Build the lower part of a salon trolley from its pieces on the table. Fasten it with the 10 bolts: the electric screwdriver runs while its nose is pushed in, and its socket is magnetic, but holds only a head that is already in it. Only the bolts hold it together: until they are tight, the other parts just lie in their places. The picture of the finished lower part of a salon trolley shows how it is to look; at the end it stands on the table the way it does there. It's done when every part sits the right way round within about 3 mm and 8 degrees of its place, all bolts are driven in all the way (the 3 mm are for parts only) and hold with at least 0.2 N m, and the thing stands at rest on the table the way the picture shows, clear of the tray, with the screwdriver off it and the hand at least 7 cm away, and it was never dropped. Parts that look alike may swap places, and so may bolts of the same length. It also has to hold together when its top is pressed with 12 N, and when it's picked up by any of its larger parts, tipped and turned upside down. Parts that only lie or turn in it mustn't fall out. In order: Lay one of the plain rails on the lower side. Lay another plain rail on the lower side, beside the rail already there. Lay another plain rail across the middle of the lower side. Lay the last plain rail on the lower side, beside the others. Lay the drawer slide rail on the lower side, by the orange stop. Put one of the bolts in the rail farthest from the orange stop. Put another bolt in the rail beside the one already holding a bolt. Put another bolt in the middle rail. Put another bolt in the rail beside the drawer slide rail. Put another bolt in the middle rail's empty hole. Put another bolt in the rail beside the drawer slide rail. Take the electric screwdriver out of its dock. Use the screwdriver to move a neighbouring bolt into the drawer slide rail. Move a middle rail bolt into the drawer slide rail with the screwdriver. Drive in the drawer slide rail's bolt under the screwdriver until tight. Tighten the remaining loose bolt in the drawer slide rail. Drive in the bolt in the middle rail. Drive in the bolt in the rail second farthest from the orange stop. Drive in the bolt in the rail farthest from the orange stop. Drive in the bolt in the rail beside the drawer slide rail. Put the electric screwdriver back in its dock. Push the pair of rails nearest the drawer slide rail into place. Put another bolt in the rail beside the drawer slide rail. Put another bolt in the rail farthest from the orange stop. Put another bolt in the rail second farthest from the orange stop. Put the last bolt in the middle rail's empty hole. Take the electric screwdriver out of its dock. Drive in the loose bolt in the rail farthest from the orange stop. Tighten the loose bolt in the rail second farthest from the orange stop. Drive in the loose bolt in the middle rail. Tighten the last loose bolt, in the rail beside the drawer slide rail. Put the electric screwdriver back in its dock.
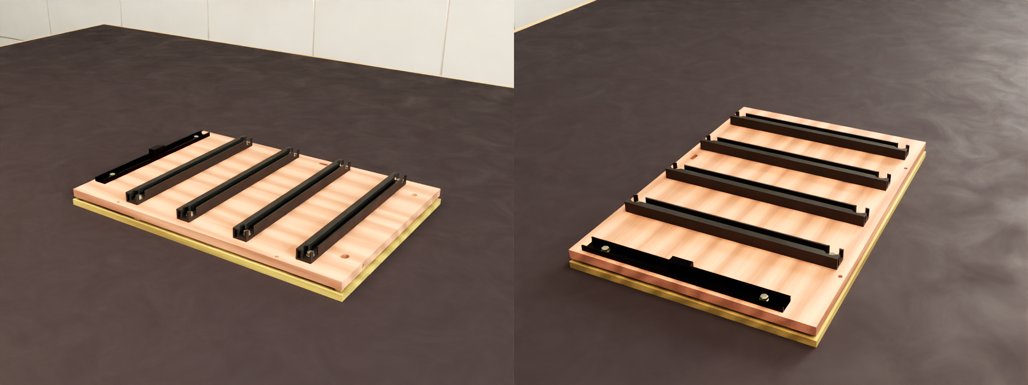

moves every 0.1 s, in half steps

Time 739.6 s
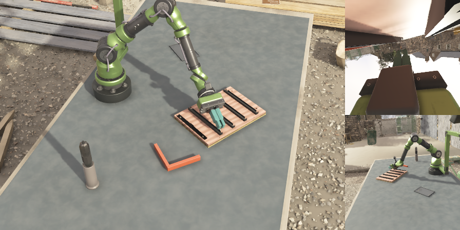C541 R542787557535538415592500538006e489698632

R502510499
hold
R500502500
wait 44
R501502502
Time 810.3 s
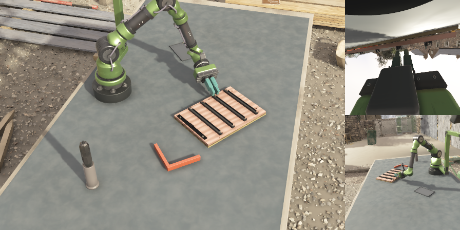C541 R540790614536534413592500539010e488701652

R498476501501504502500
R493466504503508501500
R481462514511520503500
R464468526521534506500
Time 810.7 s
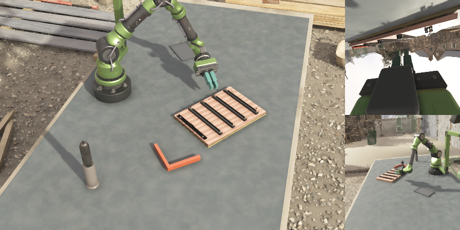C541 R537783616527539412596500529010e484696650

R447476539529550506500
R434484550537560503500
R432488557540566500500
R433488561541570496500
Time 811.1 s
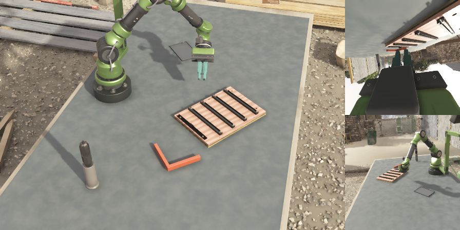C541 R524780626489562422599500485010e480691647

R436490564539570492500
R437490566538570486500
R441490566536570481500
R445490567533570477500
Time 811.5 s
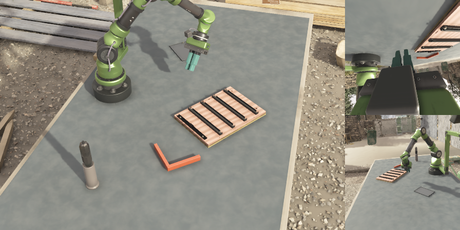C541 R511777640466582455580499439010e475685641

R457494564526572477500
R466496561520576477500
R474500558514576479500
R480502556510576478500
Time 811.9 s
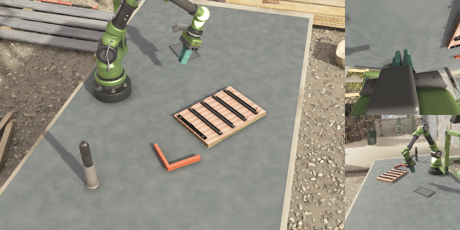C541 R504777653465592486537500407010e466679637

R482502556506576477500
R484500555504576478500
R486500555502576479500
R489500552497578478500
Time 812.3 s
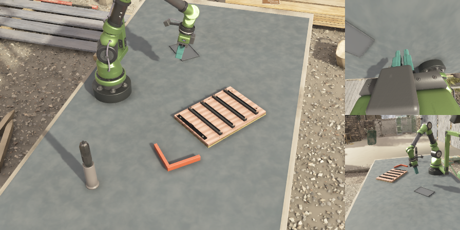C541 R501777665478597504481499402010e457675638

R489500552494578479500
R488498550492576480500
R487500552488576483500
R489504554487578485500
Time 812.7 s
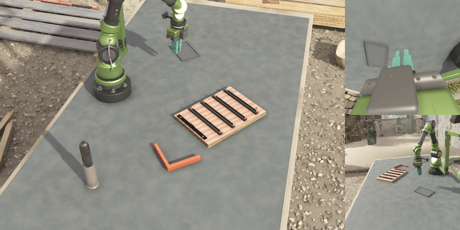C541 R498777676495600503432499427010e449672641

R497512566491578490500
R504518580494580494500
R510524593497580497500
R514526598499580498500
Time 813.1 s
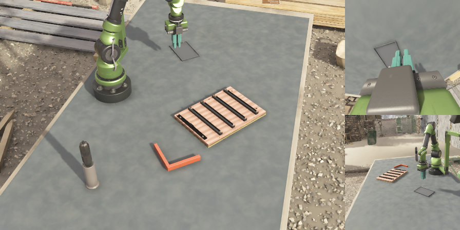C541 R499781693500600499403500476010e454675649

R515524602500580500500e544536562
R516522606500582500500e545542559
R515522604502578499500e546546555
R515526596502574499500e544548549
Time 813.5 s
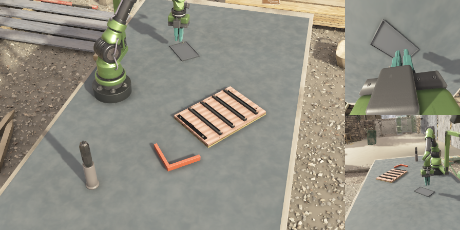C541 R502786715499600499405500532010e463684662

R512532574502560499500
R509538550502542499500
R506534525502522499500
R505524509
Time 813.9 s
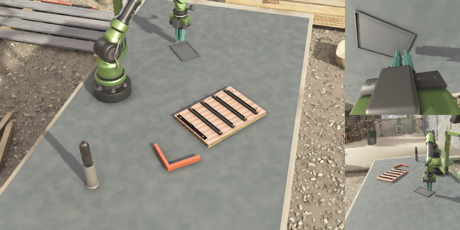C541 R503793724499600499417500556010e468692671

R504512499
R501506497500500500500
hold
R500500500
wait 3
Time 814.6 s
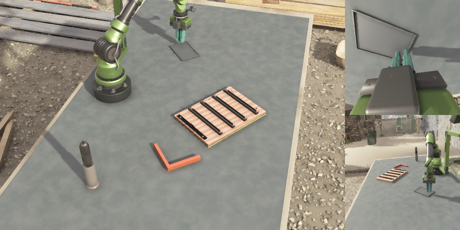C541 R504794724499600500417500556010e468693671

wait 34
R503500501501504502504
R506504506504514505500
R510508512509528510500
R514510519515542514500
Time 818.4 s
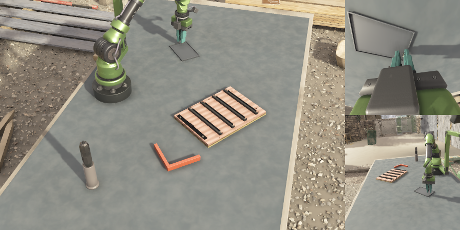C541 R505795725496600503423495564014e470694671

R515512521515546516500
R514514517512534511500e512514505
R507514510508518506500
R501512504
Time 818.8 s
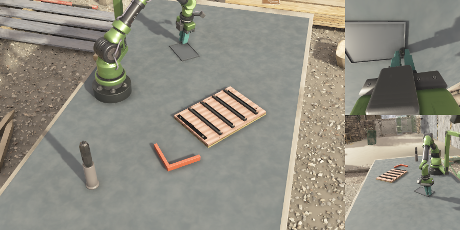C541 R507798729489599513442483580014e473697672

R500510500500502500495
hold
R500500500500500500495
hold
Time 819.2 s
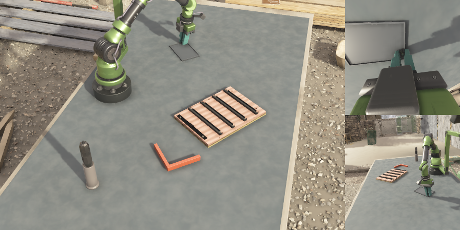C541 R507799729489599513443483580009e474697672

R500500500500500500497
hold
R500500500500500500497
hold
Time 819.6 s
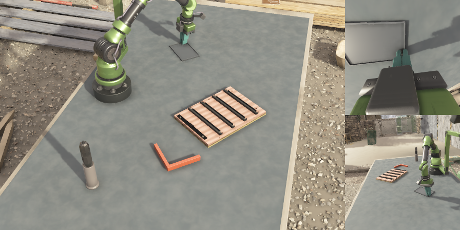C541 R507799729489599513443483580006e474697672

hold
R500500500500500500504
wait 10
R499500498
R498498492
R496498489
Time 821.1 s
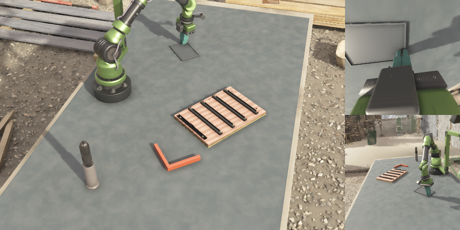C541 R507799728489599514443483580006e473697672

R497500490
R498502494500500500514
R499502496500500500506
R499502498
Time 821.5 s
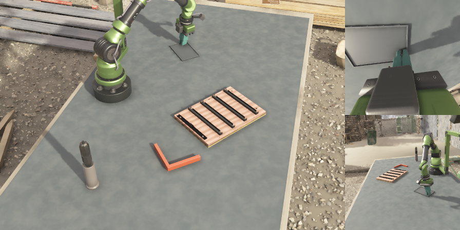C541 R507799727489598514443483580006e473696671

hold
hold
hold
R500498500
R500494500
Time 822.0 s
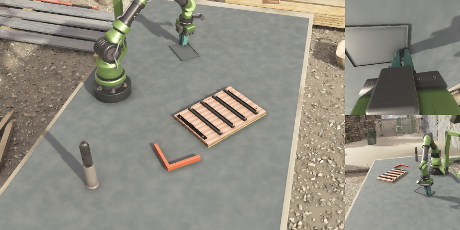C541 R507799727489598514443483580012e473696671

R497488499497500499500e487492504
R494484495494500495500
R487482491491498492503e462482518
R488488489489498493500
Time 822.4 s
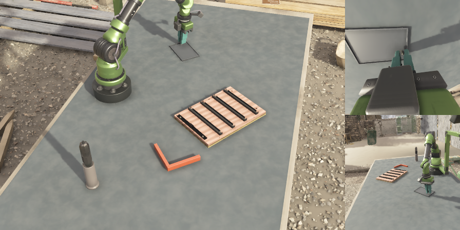C541 R505796725493599509442489581012e469694672

R494494494
R499500496498500501497
R500500500500500500500
hold
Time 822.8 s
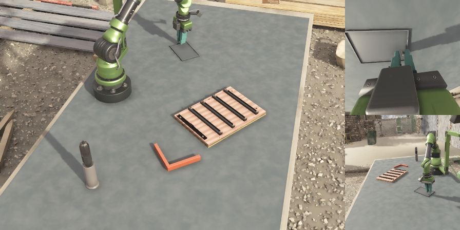C541 R505795725494600507442490581015e467693673

R500500500500500500506
hold
hold
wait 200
R499500498497492499500
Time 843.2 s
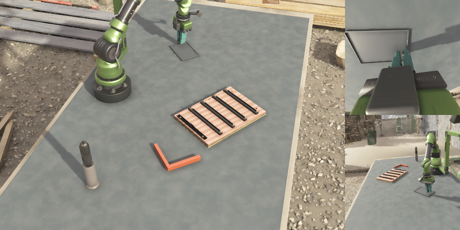C541 R505796725494600507441490581011e467693673

R498498494497482497500
R495498491494468494500e507496487
R494496487491460492500e513496481
R496496489493464492500e511496482
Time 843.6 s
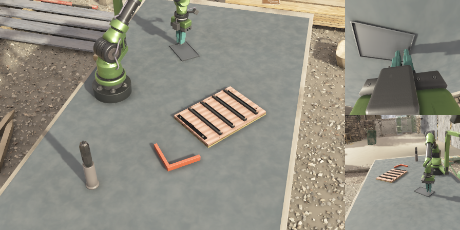C541 R504795723497600501424497565011e468692671

R498496492496472493500
hold
R497500499
R498500501500500500500
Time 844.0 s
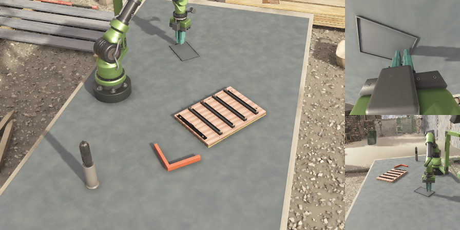C541 R503795722500600500418500557011e468691670

R500500500
hold
hold
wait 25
R501502504501500504500
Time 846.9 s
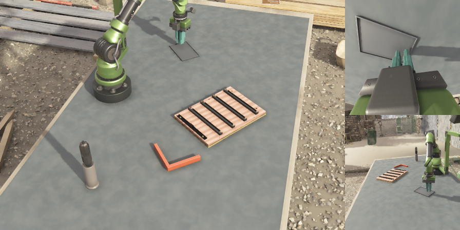C541 R503795722499600500418500557011e468691670

R502504508505502511500
R505510511511504515500
R508514512514506519500
R507514510513506515500
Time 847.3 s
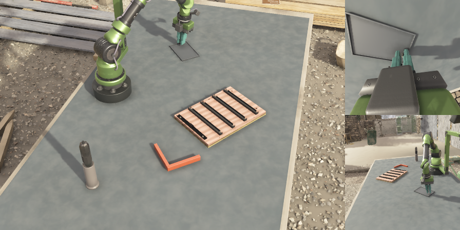C541 R505797724488599508421486560011e473695669

R504514507507504508500
R501512504
R501510502
R500504500
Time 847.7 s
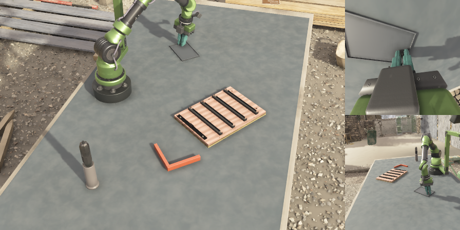C541 R505799725486599510422483560011e476697669

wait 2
R500500500500500500497
R500500500500500500497
R500500500500500500497
R500500500500500500497
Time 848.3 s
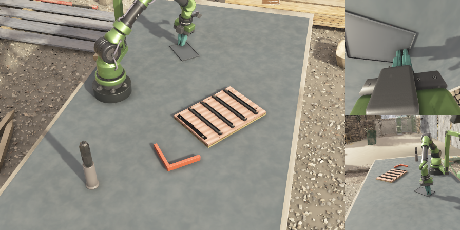C541 R505799725486599510422483560007e476697669

hold
hold
R500500500500500500504
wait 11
R500496500
R499492496
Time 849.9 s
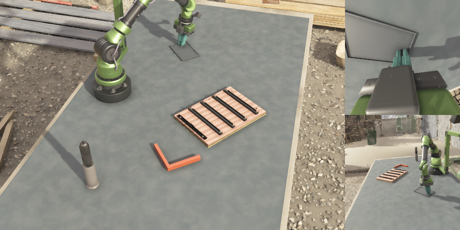C541 R505799725486599510422483560005e476697668

R498492486
R494494473500500500490
R501500502
hold
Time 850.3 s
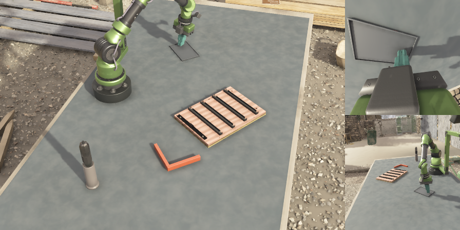C541 R504798723486599510422483560000e475695667

hold
hold
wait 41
R499498498500500500514
R497494497497500499500
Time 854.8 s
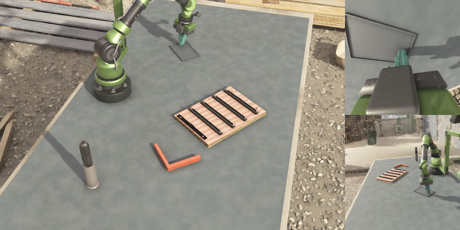C541 R504798724486599510422483560000e475696668

R496490495496500493500
R494484494491500486500
R491482492486500483500
R491486492487500485500
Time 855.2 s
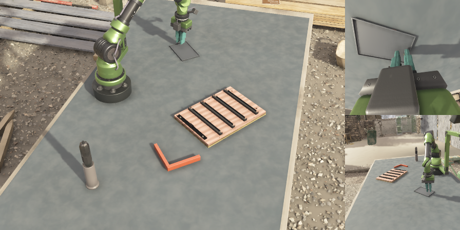C541 R503794722496600503421495561014e470692669

R494490494490500488500e484490503
hold
hold
hold
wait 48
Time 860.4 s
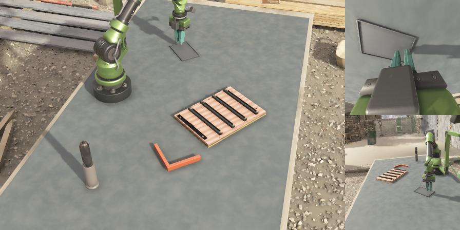C541 R503794722500600500421500561014e468691669

R500500500500496500496
R502504499500486500500
R503506501500474500500
R505510503500456500500
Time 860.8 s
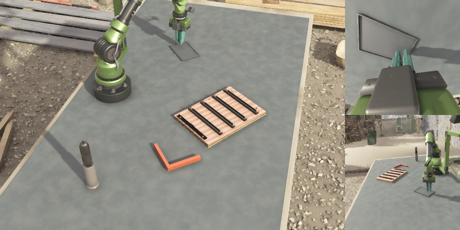C541 R503794722500600500413500549010e468691669

R508514504500440500500
R508516504500436500500
R506516505500444500500
R505516503500462500500
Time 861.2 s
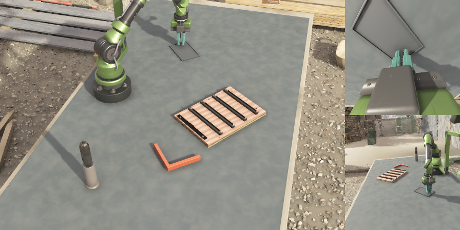C541 R504798723500600500400500509010e472694669

R503516501500480500500
R500514500500492500500
R500510500500498500497
hold
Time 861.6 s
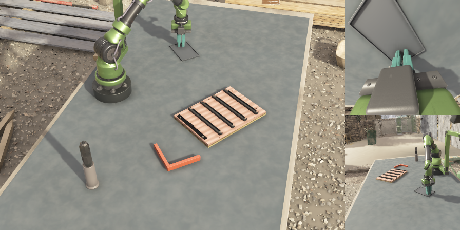C541 R505800723499600499400499503010e474696670

R500502500500500500497
hold
R498502501500502500497
hold
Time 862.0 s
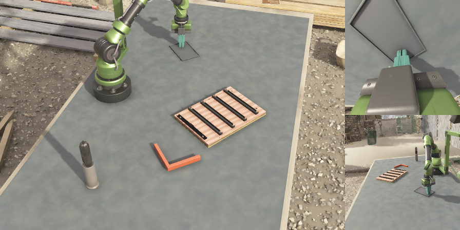C541 R505800723500600499400500503002e474696670

R498502501500500500500
hold
hold
R498502501500500500504
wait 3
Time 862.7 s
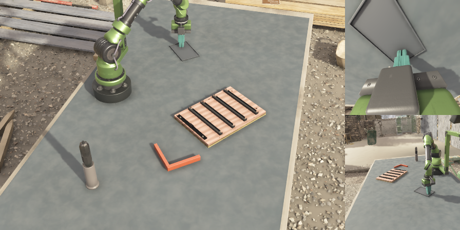C541 R505800723500600500400500503002e473696670

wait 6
R498500501
R497494499
R496490495
R492490481
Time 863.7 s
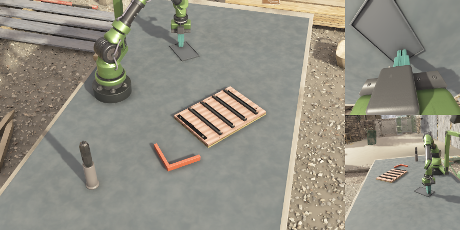C541 R504799722500600500400500503002e473695669

R490492468
R488498460
R486502460
R489506472
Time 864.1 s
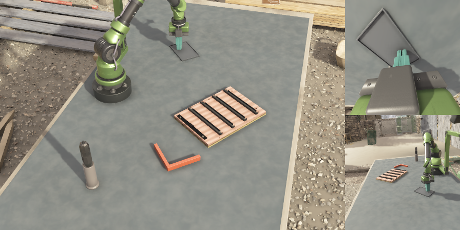C541 R501799714500600500400500503002e471690665

R496508487
R498508494
R499506498500500500514
R500504500500500500508
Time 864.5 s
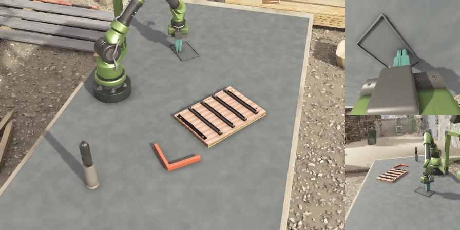C541 R501800713500600500400500503002e471690664

hold
hold
hold
hold
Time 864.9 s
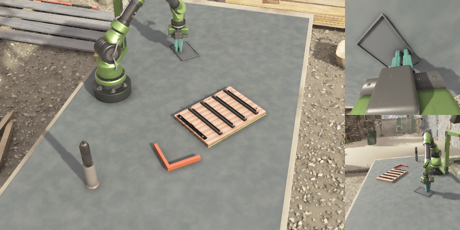C541 R501800713500600500400500503010e471690664

R500500500
R500494500
R501488497
R501480497
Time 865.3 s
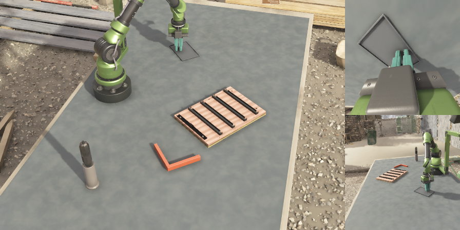C541 R501799712500600500400500503010e471690664

R503476495
R503480495
R503486495
R501492496
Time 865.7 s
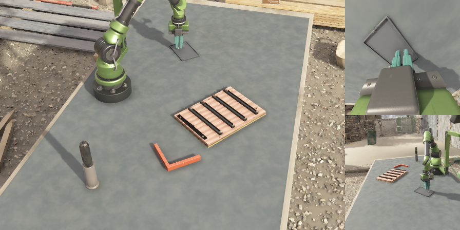C541 R502795712500600500400500503010e469688662

R501498497
hold
hold
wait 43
R500500506
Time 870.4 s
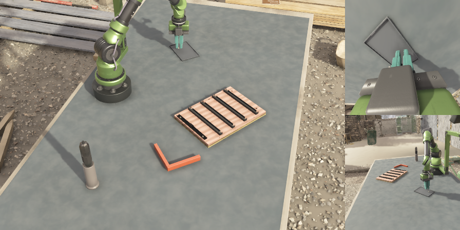C541 R502795711500600500400500503010e469687662

R500502515503500501500
R500506527506498500500
R500508535508498500500e514512504
R499510538508498500500
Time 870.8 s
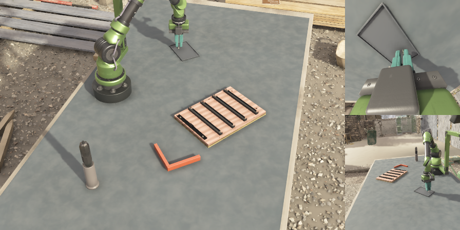C541 R502796718500600504400500502010e471689663

R501512531508498500500
R498514521506498500500
R499514511
R500510506
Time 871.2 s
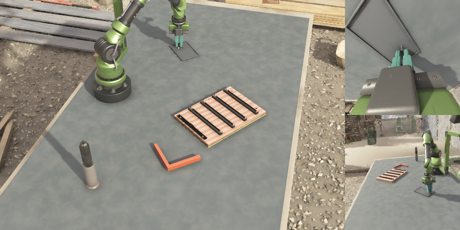C541 R502799721500600507400500501010e473692665

R501506502
R500504500
hold
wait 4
R498500501
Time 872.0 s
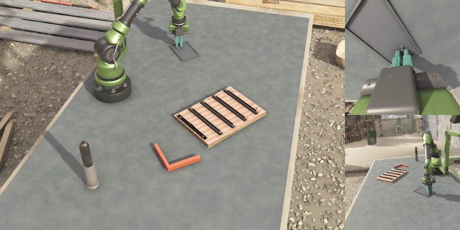C541 R502799722500600507400500501010e473692665

R496498499
hold
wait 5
R500498500
R503498501
